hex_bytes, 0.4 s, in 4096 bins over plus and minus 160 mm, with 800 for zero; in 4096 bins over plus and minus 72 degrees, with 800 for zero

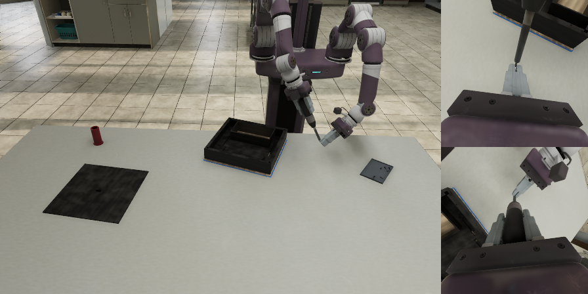R 365 631 1195, 48 87 -12, 70 -46 -55, 35. L 459 778 1175, -70 71 -12, -2 15 99, 2. Base. Camera 877, 0 56 83, 100 0 0

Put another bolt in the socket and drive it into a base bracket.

7F97FB7F87F87FB7BBBC2800800800800800800FEA800800800
